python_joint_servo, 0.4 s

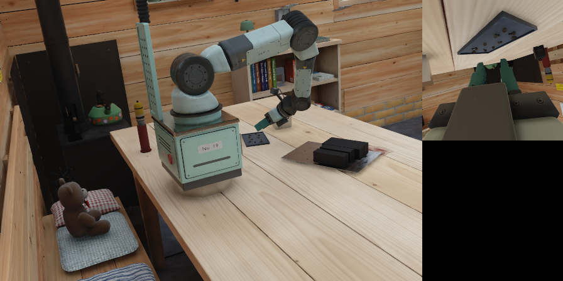R joints 7 73 31 97 31 42 44, 360 257 61, -44 70 -57, -87 -49 6, 30. Camera -417 -1296 622, 32 89 -33, 92 -37 -11
arm.servo_j([0.128, 1.276, 0.545, 1.696, 0.534, 0.737, 0.759])
arm.gripper.move(0.030)

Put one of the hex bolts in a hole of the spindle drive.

arm.servo_j([0.309, 1.414, 0.661, 1.770, 0.643, 0.589, 0.581])
